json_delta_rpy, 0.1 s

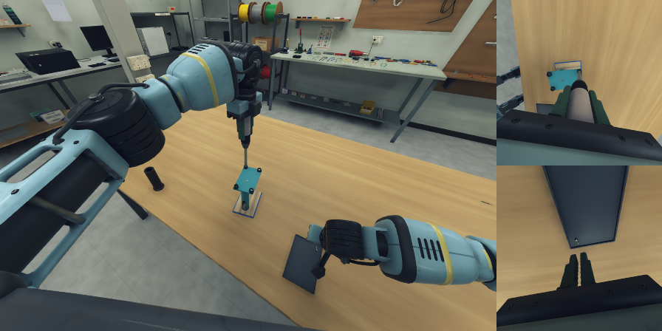R 418 -204 49, 36 -12 -93, 31 95 0, 7. L 639 68 301, 0 0 -100, 86 -51 0, 32. Base. Camera 173 9 601, 72 8 -69, 11 -99 0

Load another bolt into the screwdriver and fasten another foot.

{"right": {"grip": 0.08}, "left": {"grip": 0.20}}
